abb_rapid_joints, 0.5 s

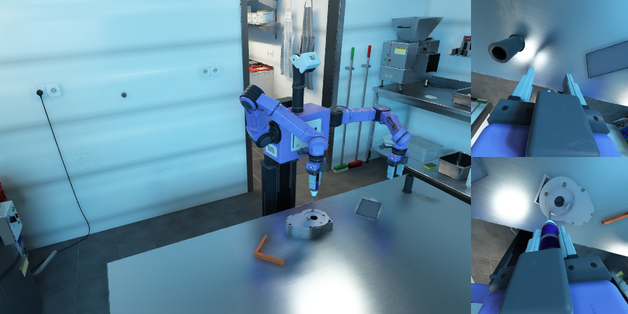R joints 160 25 25 123 -22 -64 38, 412 -177 213, 0 1 -100, 38 -93 -1, 35. L joints 88 75 89 114 -58 -106 73, 450 330 126, 0 0 -100, 0 -100 0, 60. Torso joints 700. Base. Camera 1367 -1051 964, -81 41 -43, 47 88 -5
T_ROB_R: MoveAbsJ [159.6,25.3,25.2,122.6,-21.5,-63.9,37.8], vmax, fine, tool0;
T_ROB_R: g_MoveTo 35.0;
T_ROB_L: MoveAbsJ [87.7,75.1,89.3,114.4,-58.2,-106.0,72.8], vmax, fine, tool0;
T_ROB_L: g_MoveTo 59.8;
Set_torso [699.9];
Set_base [0.0,0.0,0.0];

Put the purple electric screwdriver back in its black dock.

T_ROB_R: MoveAbsJ [152.9,21.2,26.7,103.0,-12.3,-75.2,38.9], vmax, fine, tool0;
T_ROB_R: g_MoveTo 25.0;
T_ROB_L: MoveAbsJ [87.6,75.2,89.3,114.5,-58.3,-105.9,72.7], vmax, fine, tool0;
